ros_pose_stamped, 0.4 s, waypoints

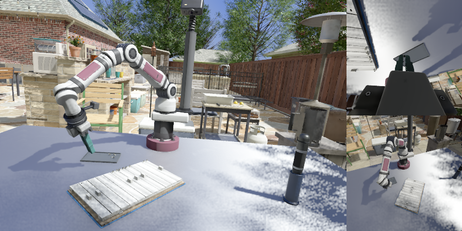R 306 -253 77, -43 14 -89, -56 -82 14, 6. Camera 1064 57 396, -98 -1 -21, -3 100 7
pose: {position: {x: 0.3058, y: -0.2530, z: 0.0774}, orientation: {x: -0.924, y: 0.302, z: 0.234, w: 0.001}}
gripper: {position: 0.0059}

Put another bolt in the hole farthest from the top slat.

pose: {position: {x: 0.4010, y: -0.2444, z: 0.0754}, orientation: {x: -0.940, y: 0.322, z: 0.031, w: -0.107}}
gripper: {position: 0.0001}
